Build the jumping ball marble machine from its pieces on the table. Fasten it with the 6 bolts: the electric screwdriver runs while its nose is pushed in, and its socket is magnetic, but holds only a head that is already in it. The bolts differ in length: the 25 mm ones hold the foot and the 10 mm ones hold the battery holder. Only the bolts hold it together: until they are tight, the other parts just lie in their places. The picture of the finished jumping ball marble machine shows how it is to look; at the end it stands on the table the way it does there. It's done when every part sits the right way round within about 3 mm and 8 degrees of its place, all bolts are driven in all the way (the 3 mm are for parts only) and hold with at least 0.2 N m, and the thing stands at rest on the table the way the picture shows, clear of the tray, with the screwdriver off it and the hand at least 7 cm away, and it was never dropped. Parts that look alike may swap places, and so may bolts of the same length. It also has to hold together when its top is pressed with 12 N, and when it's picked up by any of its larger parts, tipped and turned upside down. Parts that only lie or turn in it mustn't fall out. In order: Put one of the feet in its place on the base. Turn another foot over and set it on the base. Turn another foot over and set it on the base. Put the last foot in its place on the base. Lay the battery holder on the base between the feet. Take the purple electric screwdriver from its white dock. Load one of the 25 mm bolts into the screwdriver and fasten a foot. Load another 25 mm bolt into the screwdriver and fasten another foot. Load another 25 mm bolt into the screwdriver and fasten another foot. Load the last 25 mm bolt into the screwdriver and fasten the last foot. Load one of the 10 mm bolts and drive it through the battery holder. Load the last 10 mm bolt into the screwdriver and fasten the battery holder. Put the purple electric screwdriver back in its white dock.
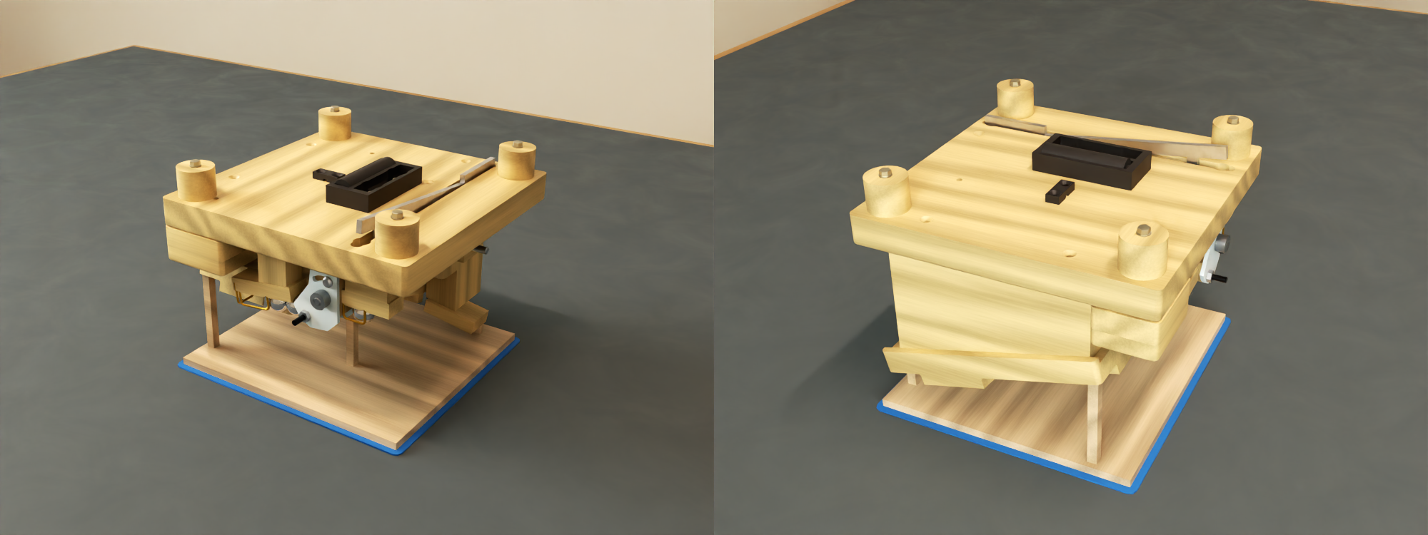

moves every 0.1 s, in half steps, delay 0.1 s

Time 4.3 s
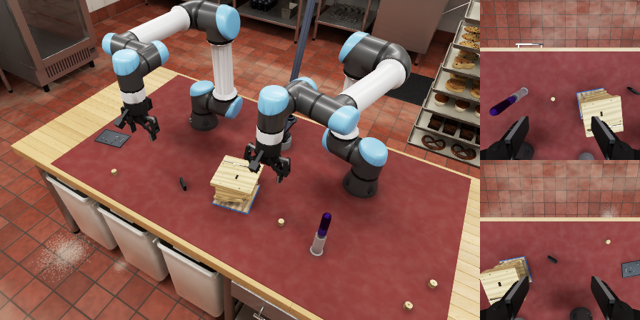C544 R418697485500600501415500552085 L522697437500600500415500553086

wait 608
L504512503
L513536509
L522562514
L527584519
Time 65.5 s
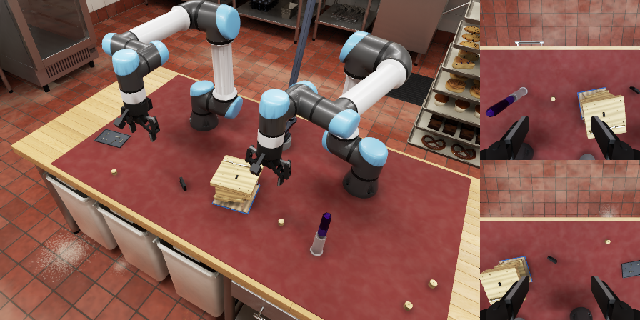C544 R418697485500600501415500552085 L525705439500600500415500553086

L530594522500500500460
L530598524500500500460
L530598526498500502461
L532600526
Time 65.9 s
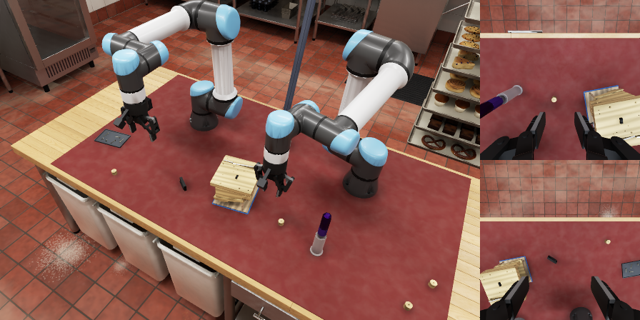C544 R418697485500600501415500552085 L530723443500600500415500553039

L532600524
L530602524500500500500
L528600526
L532602526
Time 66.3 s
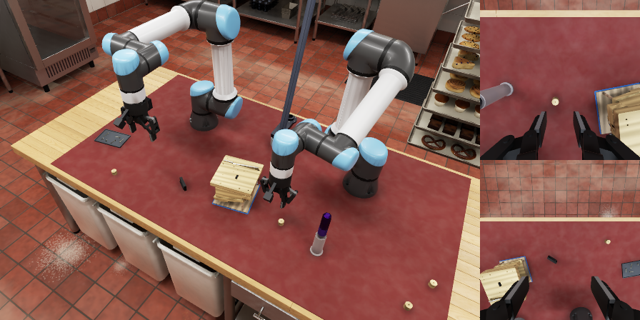C544 R418697485500600501415500552085 L537745449500600500415500553040

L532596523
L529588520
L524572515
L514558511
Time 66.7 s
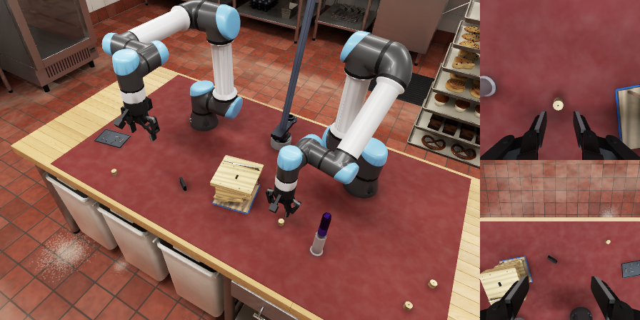C544 R418697485500600501415500552085 L543765453500600500415500553040

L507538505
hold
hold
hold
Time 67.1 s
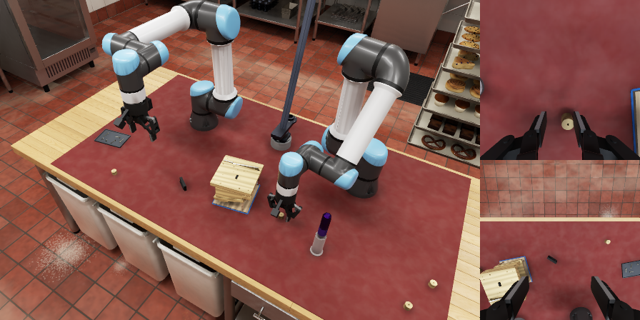C544 R418697485500600501415500552085 L544772454500600500415500553040

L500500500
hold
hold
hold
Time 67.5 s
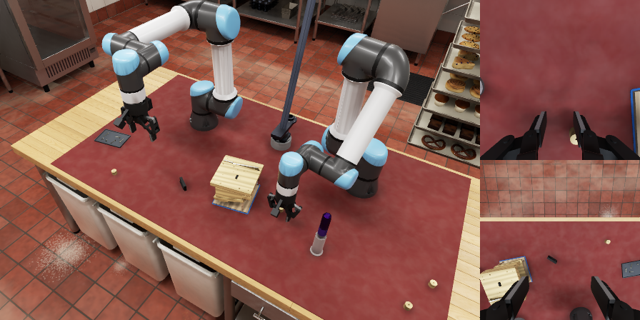C544 R418697485500600501415500552085 L544772454500600500415500553040

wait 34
L500500502
L501494516
L503488537
L505486560
L506490573
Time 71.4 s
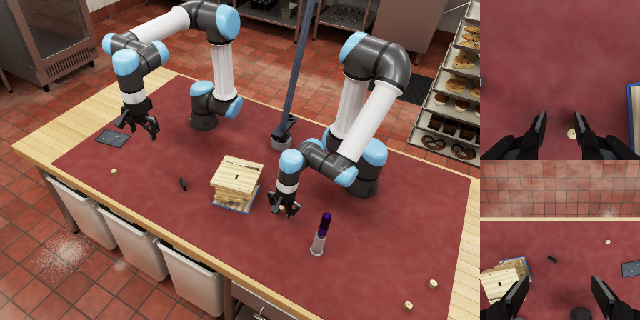C544 R418697485500600501415500552085 L545770458499600499415500553040

L505500560
L503514537
L503518517
L501508506
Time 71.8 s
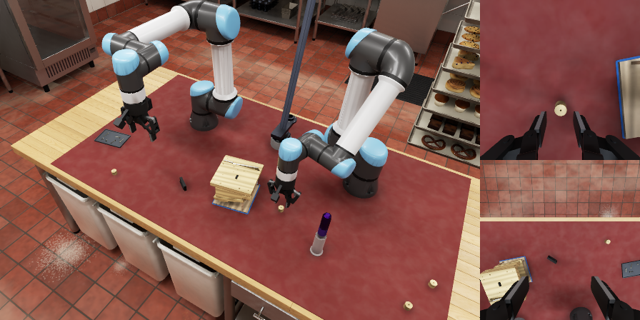C544 R418697485500600501415500552085 L546771471500600499415500553040

hold
L500500500
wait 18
L500502500
L500510500
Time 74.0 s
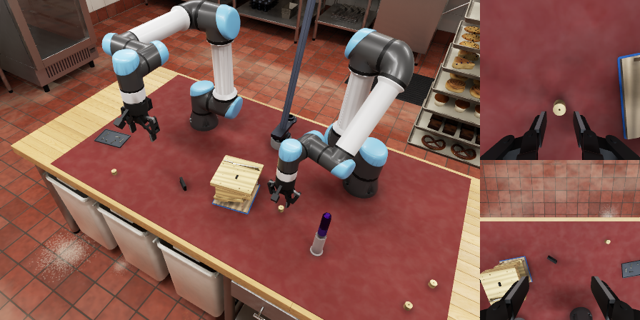C544 R418697485500600501415500552085 L546772471500600500415500553040

L500518498
L500520498
L500518500
L500516500
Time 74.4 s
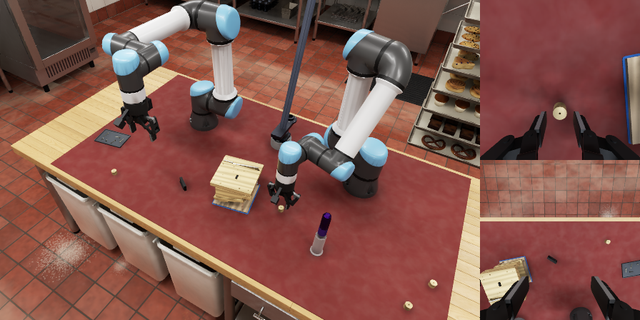C544 R418697485500600501415500552085 L546775471500600500415500553040

L500514500
L500514500
L500512500
L500508500
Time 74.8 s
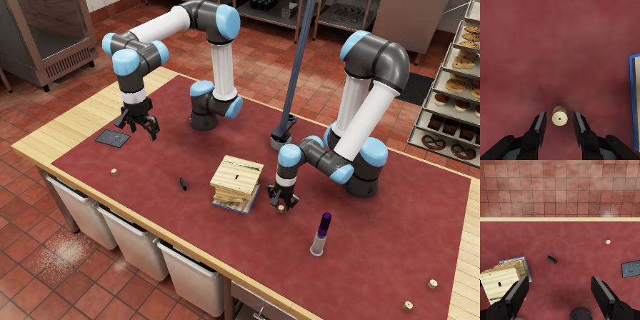C544 R418697485500600501415500552085 L546778471500600500415500553040

hold
hold
hold
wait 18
L500500500500500500469
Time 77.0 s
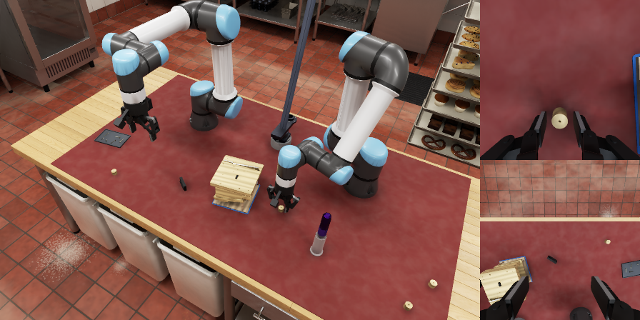C544 R418697485500600501415500552085 L546779471500600500415500553040

hold
hold
hold
hold
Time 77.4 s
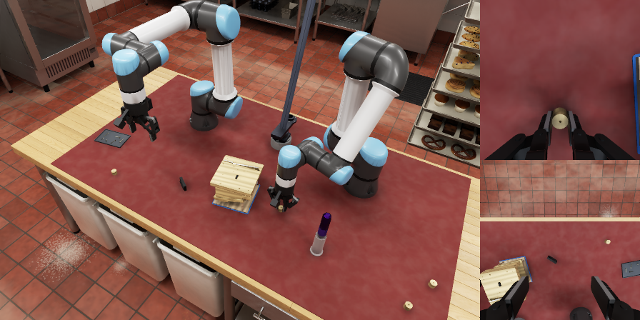C544 R418697485500600501415500552085 L546779471500600500415500553021

hold
L500494500
L500472500
L500444500
L498418500
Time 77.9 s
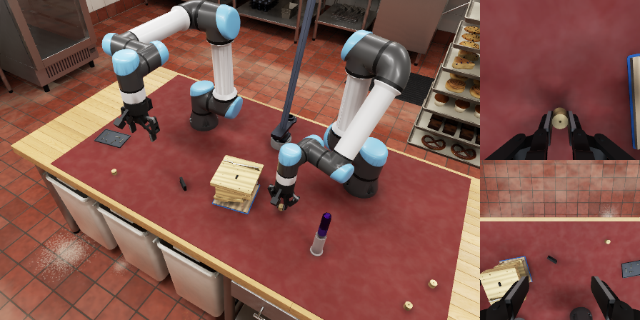C544 R418697485500600501415500552085 L546775471499600499415500553021

L496402499
L486394499
L472400499
L447414500
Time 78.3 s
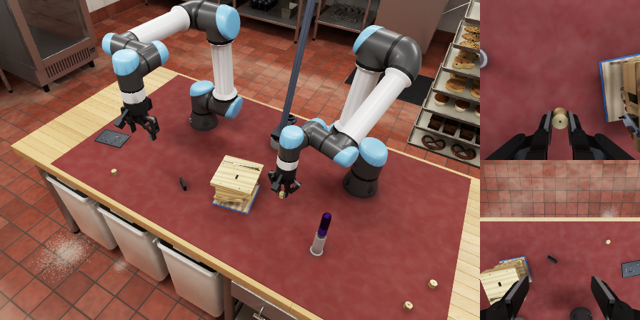C544 R418697485500600501415500552085 L544754471499600499415500553021

L425432500
L408454501
L400468503
L400484503
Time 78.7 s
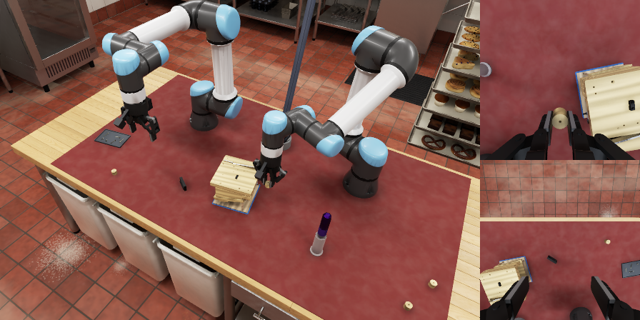C544 R418697485500600501415500552085 L524740471500600499415501553021

L412498501
L443518501
L473530501
L490524500
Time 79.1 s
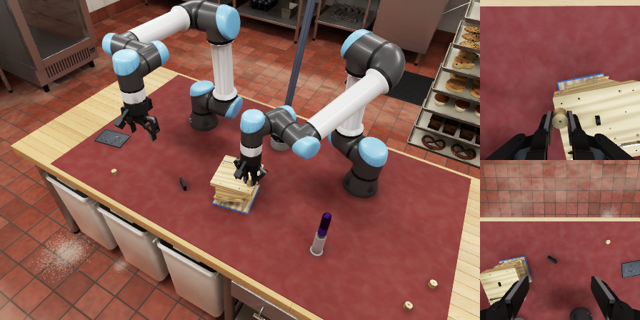C544 R418697485500600501415500552085 L511743472500600500415500553021

R500500500
hold
hold
hold
hold
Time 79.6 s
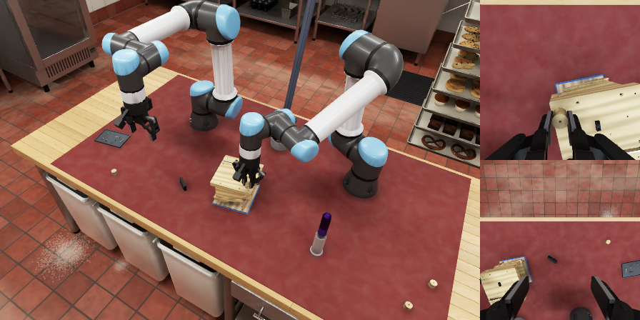C544 R418697485500600501415500552085 L511744472499600500415500553021

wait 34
L500506500
L502514500
L502518500
L502514498
L502510498
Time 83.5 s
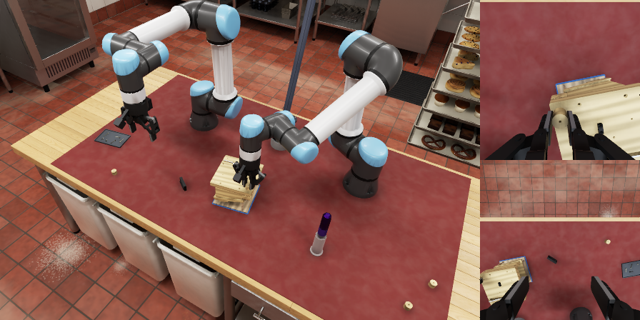C544 R418697485500600501415500552085 L511746472500600500415500553021

L502508500
L500506500
L500504500
L500502500
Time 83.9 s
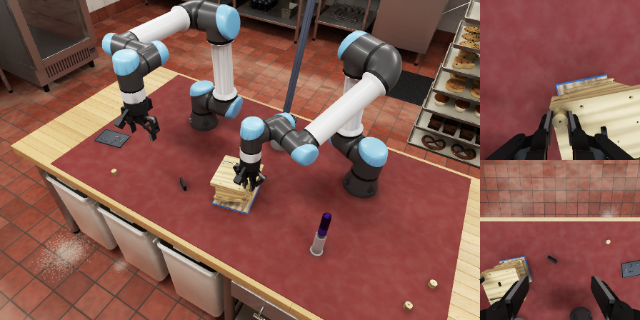C544 R418697485500600501415500552085 L512748472500600500415500553021

L500502500500500500514
L500500500500500500510
L500500500
hold
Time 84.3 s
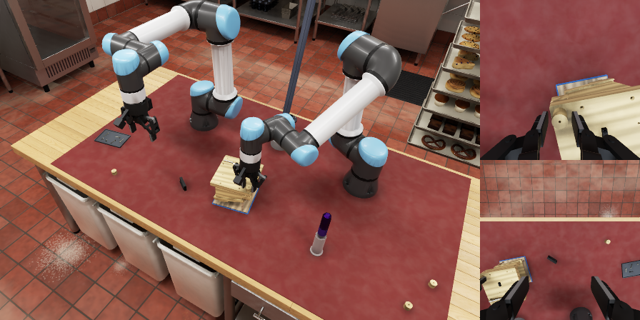C544 R418697485500600501415500552085 L512749472500600500415500553031

hold
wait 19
L500486500
L500462500
L500434500
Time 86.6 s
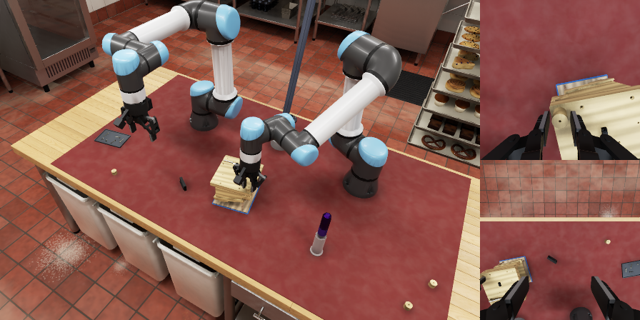C544 R418697485500600501415500552085 L512748472500600500415500553032

L503414496
L512402488500500500509
L531406477
L552426463
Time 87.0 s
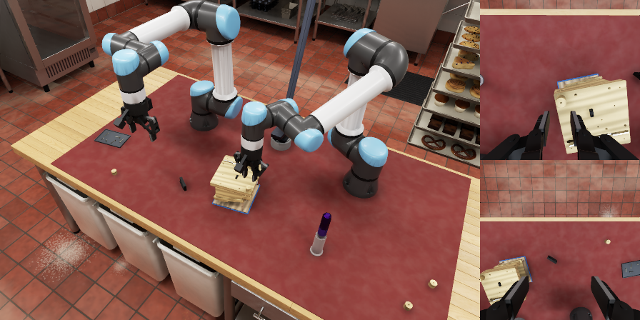C544 R418697485500600501415500552085 L514728470499600499415499553041

L571454447
L582480436
L587492431
L589498432
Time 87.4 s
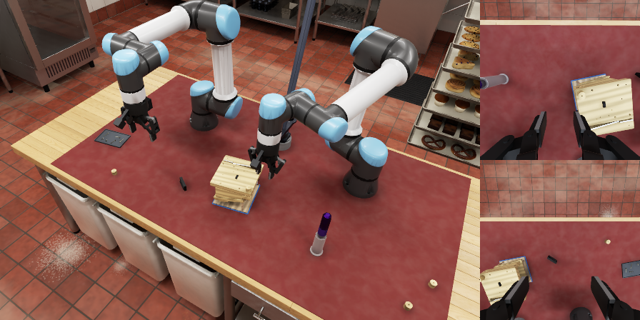C544 R418697485500600501415500552085 L529719458498600500415499553041

L589502432
L588504433
L588504435
L588502433
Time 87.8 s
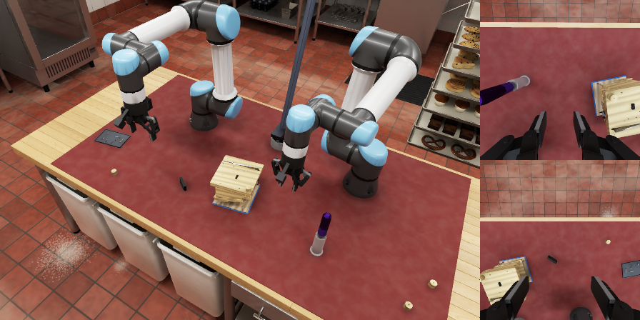C544 R418697485500600501415500552085 L548719444499600500415499553041

L587500431
L587500431
L586502433
L586504433
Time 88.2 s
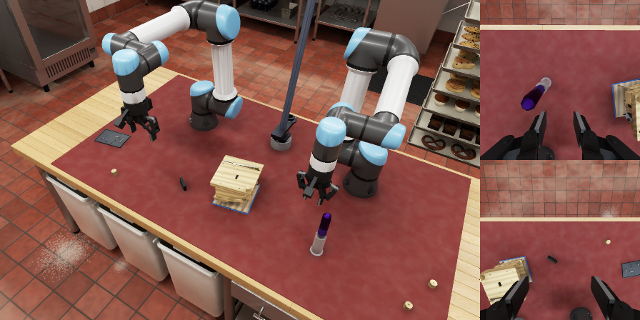C544 R418697485500600501415500552085 L567719429499600500415499553041

L585504431
L585502429
L583500428
L585500429
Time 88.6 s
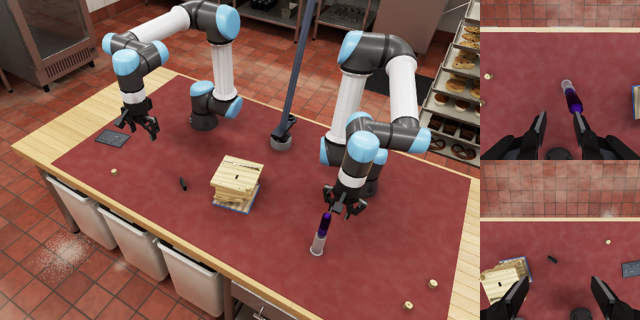C544 R418697485500600501415500552085 L583719417499600500415499553041

L585500431
L586500433
L586502433
L584502433
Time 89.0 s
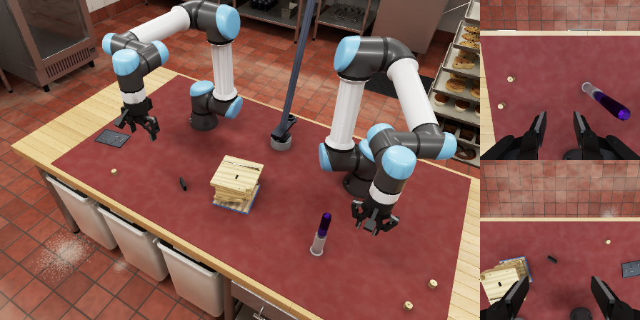C544 R418697485500600501415500552085 L601719402499600500415499553041

L582500434
L584500435
L591502432
L590510434
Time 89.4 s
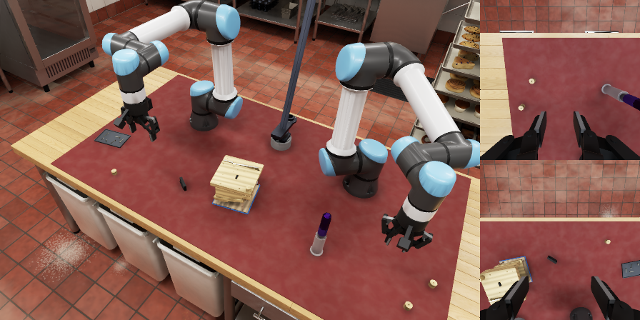C544 R418697485500600501415500552085 L620719388499600500415499553041

L583522439
L569546446
L551574459
L532596474
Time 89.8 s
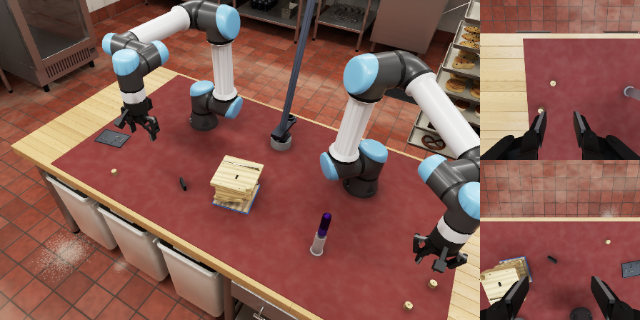C544 R418697485500600501415500552085 L637724375499600500415499553041

L514604489
L503606496
L500608498
L498606500
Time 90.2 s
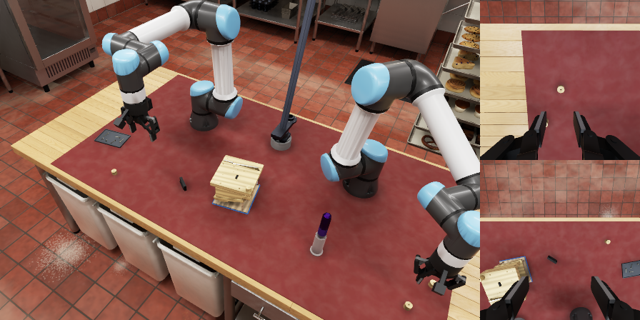C544 R418697485500600501415500552085 L642745371500600500415499553041

L496600499
L496582501
L497564504
L497540504
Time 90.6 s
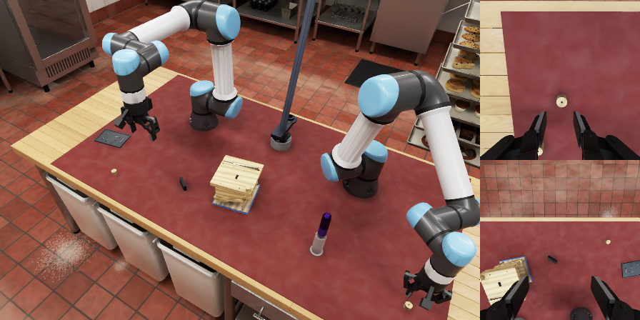C544 R418697485500600501415500552085 L642766371500600500415500553041

L498516502
L498502500
hold
hold
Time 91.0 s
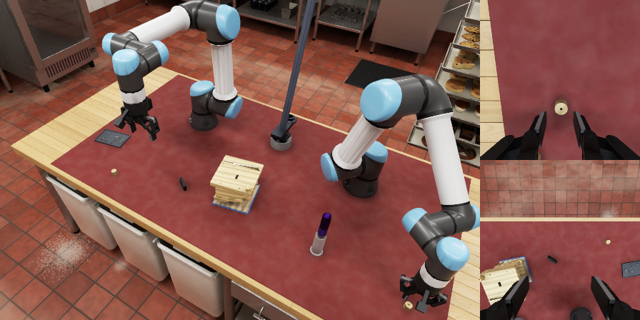C544 R418697485500600501415500552085 L642771371500600500415500553041

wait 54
L500504500
L498510500
L496518499
L496520499
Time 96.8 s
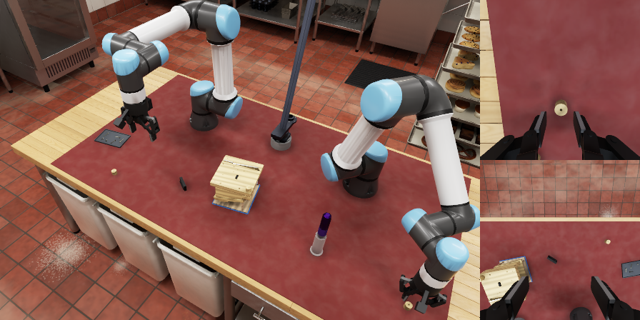C544 R418697485500600501415500552085 L641772371500600500415500553041

L498518500
L500516500
L502516500
L502516500
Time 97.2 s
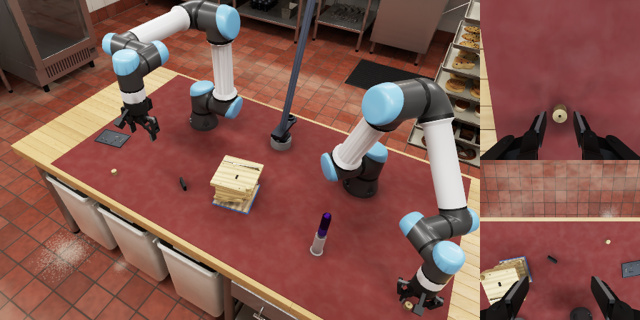C544 R418697485500600501415500552085 L641777371500600500415500553041

L500512500
L500508502
hold
hold
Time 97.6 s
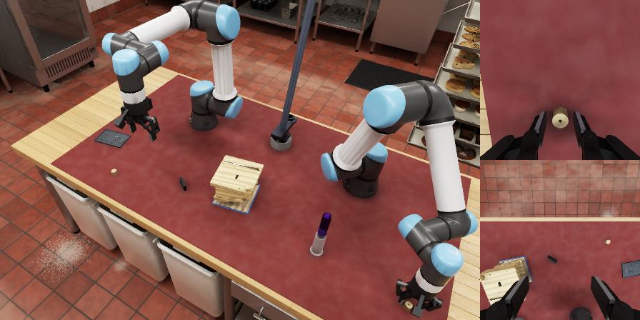C544 R418697485500600501415500552085 L641779371500600500415500553041

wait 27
L500500500500500500469
hold
hold
hold
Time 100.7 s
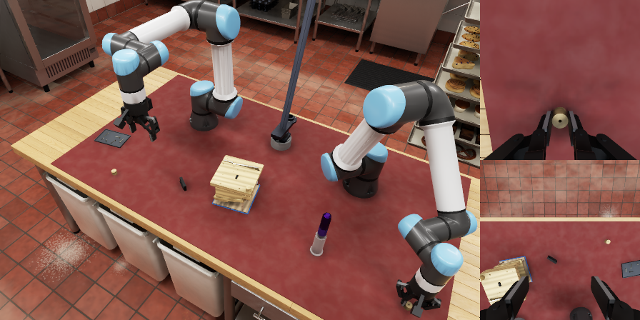C544 R418697485500600501415500552085 L641779371500600500415500553022

R504500501500498500500
R524506503495490493500
R546514505490482486500 L500496500
R566520509484470479500 L500476500
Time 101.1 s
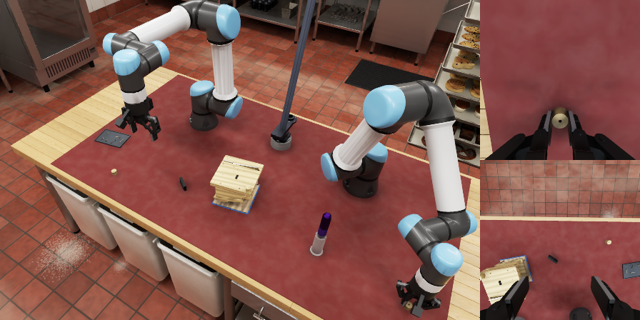C544 R422698485504600499412504548085 L641779371500600500415500553022

R578522509477458473460 L498450500
R578520507469454472460 L496424497503500505500
R574520506467454471461 L497406495505500507500
R570520505463454472500 L498396498506500509500
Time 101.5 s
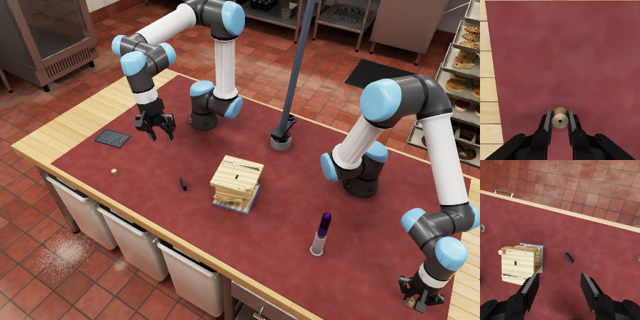C544 R438703487525596485405527518038 L641767371498600500415498553022

R566520505460454476500 L500394500508500510500
R564518506457458478500 L500396502508500512500
R566516507456460477500 L497394504508500512500
R566516507453462479500 L497396504510500512500
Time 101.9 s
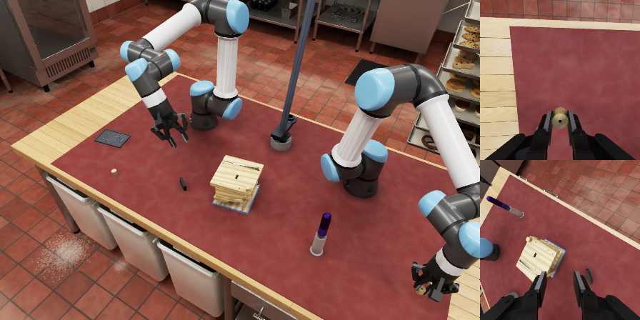C544 R450706488545585472411541481040 L641747371492600504415491552022

R564516506450464482500 L496396501511500514500
R564516508448466484500 L493396507511500514500
R564518508446468484500 L485398515509500516500
R568518507444472485500 L463414532511500516500
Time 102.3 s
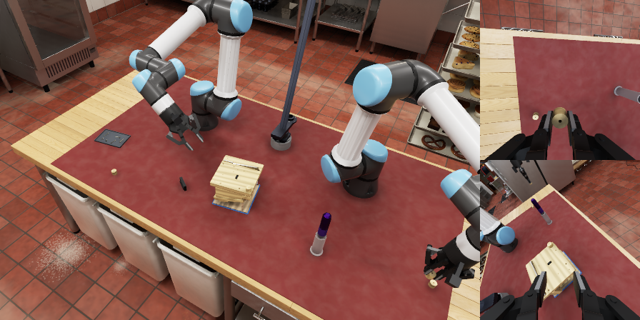C544 R464710489565565460427539444040 L640724372483598510417481551022

R572520506443476487500 L444438546511500516500
R574520508445480487500 L430464558511500516500
R571522510449484488500 L424484565513500517500
R561518510459488492500 L420494568513500519500
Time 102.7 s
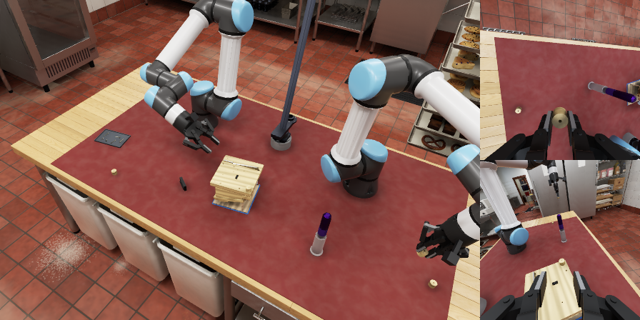C544 R480714491578540452442516420040 L629710381473595516419468550022

R547514509473494495500 L418496568511500518500
R526506505487498495500 L414498567511500518500
L414500567513500519500
L414500567513502519500
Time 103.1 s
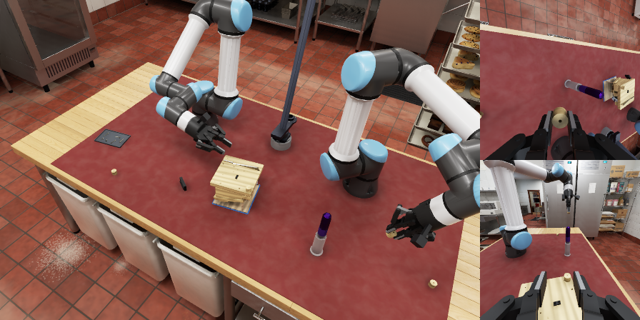C544 R490717493582527449447501415040 L611709396461589523424455547022

L416500567513500519500
L416498567511500518500
L418496568511500518500
L417496570511500518500
